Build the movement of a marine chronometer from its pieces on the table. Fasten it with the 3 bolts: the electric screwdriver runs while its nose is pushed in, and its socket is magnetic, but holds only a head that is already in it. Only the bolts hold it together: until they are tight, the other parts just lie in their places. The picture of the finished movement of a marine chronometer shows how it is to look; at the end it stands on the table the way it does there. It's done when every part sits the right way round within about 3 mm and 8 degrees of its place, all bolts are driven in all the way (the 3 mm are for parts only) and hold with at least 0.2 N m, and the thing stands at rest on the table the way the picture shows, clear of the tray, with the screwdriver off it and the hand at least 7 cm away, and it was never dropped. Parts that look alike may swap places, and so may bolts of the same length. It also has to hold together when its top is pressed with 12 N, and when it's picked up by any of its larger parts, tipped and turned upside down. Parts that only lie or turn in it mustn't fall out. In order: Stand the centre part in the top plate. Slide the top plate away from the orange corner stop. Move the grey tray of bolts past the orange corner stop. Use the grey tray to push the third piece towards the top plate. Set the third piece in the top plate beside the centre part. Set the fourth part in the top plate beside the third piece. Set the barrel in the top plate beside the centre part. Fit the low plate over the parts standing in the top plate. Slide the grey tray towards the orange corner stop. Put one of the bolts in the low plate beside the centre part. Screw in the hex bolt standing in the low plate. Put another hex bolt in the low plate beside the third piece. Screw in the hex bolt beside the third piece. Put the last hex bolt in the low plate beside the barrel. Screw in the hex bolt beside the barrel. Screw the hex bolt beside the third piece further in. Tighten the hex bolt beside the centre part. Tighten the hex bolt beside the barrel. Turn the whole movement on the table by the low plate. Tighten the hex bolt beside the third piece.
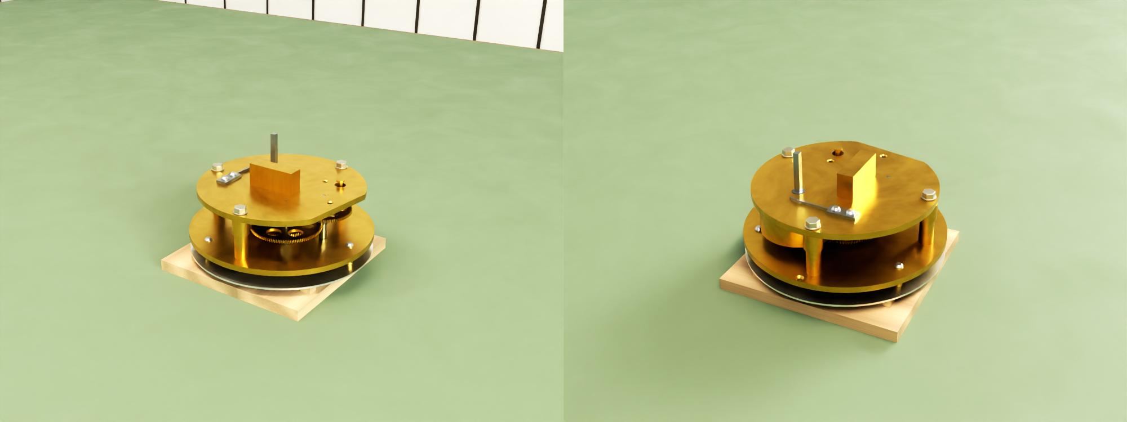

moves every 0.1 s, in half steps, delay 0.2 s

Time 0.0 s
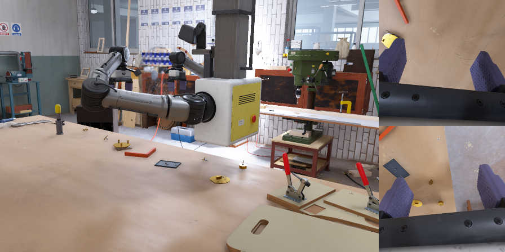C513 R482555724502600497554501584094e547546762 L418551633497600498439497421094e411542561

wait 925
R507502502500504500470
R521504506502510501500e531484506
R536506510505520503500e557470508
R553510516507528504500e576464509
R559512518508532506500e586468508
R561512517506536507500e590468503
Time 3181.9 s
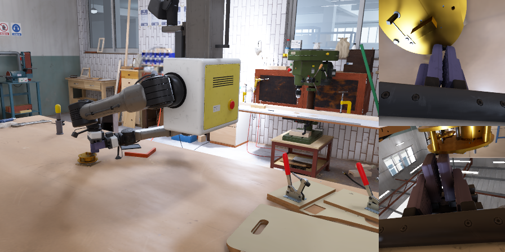C513 R379621661411511456545508411031e500598690 L381629661498600503456497590005e393564580

hold
hold
hold
hold
hold
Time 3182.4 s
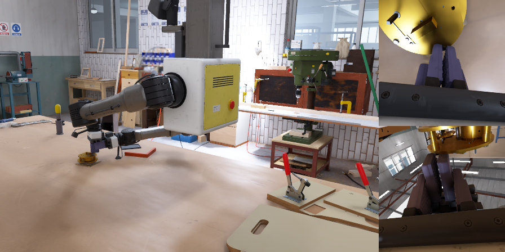C513 R379621661411511456545508411031e500598690 L381629661498600503456497590005e393564580

hold
hold
hold
hold
hold
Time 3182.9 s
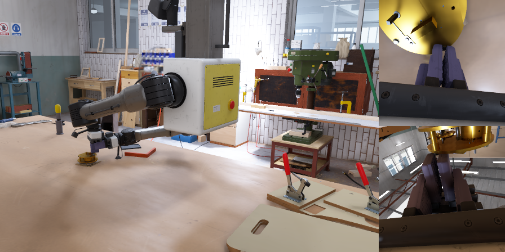C513 R379621661411511456545508411031e500598690 L381629661498600503456497590005e393564580

hold
hold
hold
hold
R501500499500500500515
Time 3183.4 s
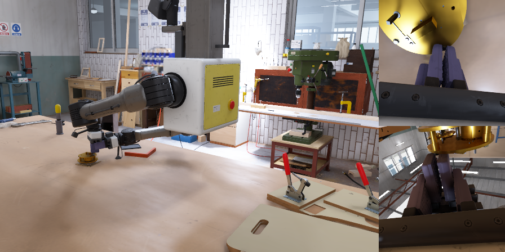C513 R379621661411511456545508411031e500598690 L381629661498600503456497590005e393564580

hold
hold
hold
hold
hold
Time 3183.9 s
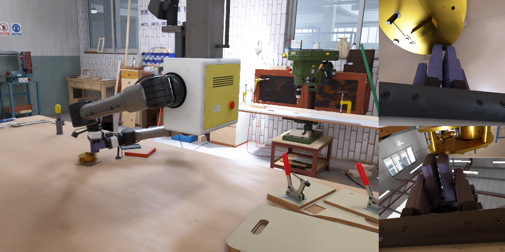C513 R379621660411510456545508411039e500598690 L381629661498600503456497590005e393564580

R510498505
R522496512
R535492520 L503538494
R543488523 L503536494
R543486523 L503534494
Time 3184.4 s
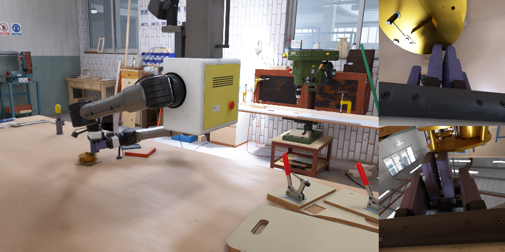C513 R381620661411510456545508411046e502598691 L381629661498600502456497590005e393564580

R540486523 L503532494
R533486518 L502530496
R524494511 L502528496
L502526496
L502524496
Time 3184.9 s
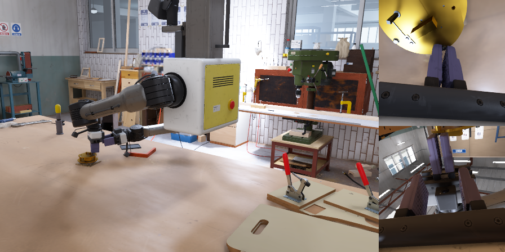C513 R390617667411511456545508411046e510595699 L381629662498600502456497590005e393564580

L502522496
L502520496
L502518496
L500514497
L500512497
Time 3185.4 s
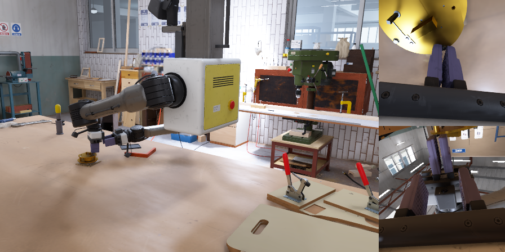C513 R390617666411511456545508411046e511596698 L381629662498600503456497590005e393564580

L500510497
R500500500 L500508497
L500506497
L500502497
L500500497
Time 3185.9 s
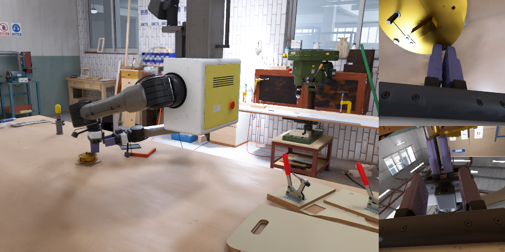C513 R390617666411510456545508411046e511596698 L381629662498600503456497590005e393564580

L500500497501500499514
L499500499501500499504
L499496499500500500509e497492500
L500492500
L501486501
